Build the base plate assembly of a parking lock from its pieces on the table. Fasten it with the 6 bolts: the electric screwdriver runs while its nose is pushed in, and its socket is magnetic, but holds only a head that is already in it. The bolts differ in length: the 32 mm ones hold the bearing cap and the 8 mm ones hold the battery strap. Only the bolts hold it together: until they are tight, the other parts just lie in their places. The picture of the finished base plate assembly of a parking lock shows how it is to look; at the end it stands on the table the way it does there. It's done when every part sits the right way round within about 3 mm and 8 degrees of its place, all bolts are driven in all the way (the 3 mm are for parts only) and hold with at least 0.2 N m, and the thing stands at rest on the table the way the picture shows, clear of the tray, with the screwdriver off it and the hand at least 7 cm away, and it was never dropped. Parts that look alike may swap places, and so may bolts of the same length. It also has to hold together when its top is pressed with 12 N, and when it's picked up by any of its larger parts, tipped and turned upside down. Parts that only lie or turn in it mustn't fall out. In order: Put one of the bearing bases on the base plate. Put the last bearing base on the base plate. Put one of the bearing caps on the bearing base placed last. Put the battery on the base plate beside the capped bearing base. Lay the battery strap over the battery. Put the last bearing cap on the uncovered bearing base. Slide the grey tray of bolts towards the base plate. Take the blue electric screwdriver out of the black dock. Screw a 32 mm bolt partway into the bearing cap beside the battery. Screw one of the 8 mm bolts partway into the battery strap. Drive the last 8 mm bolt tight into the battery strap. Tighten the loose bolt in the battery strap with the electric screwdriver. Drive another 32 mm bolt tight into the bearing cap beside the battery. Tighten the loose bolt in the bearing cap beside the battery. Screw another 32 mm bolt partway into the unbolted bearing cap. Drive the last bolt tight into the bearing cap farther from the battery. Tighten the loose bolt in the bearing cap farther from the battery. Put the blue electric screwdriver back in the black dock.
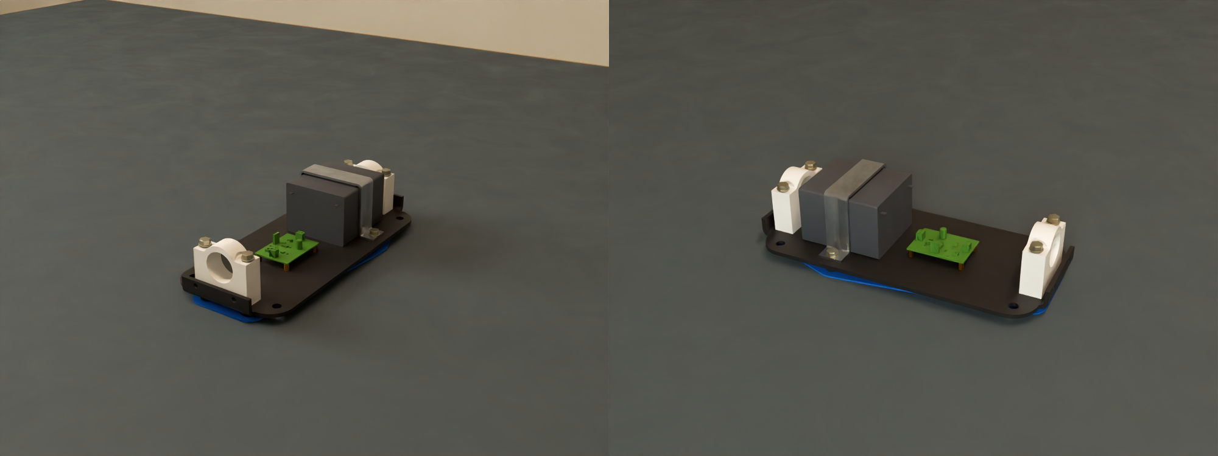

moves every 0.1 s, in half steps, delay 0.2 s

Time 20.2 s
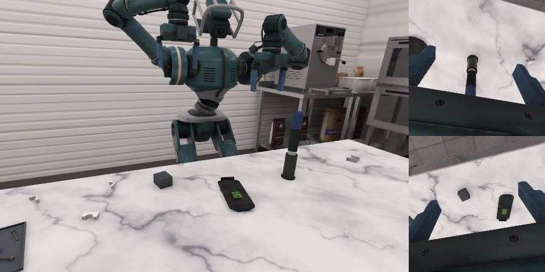C518 R476501456500600500591500541110e414454497 L556519463500600500591500540110e602488518

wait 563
B502498500
B507493500
B514485500
B521478500
B526473500
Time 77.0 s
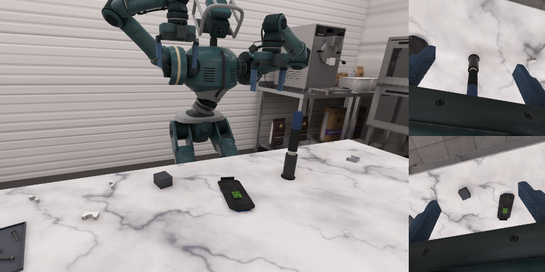C518 R475501454500600500591500541110e414454496 L555519461500600499591500540110e601488516

B529470500
B531468500
B531468500
B529470500
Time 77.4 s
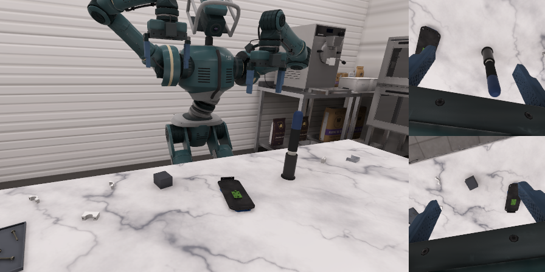C518 R469501438500600500591500541110e408454481 L549519445500600500591500540110e595488502

B525474501
B520479501
B514485500
B507492500
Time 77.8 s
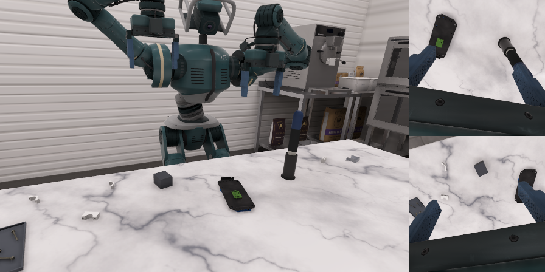C518 R462501421500600500591500541110e401454464 L542519428500600500591500541110e588488484

hold
hold
hold
hold
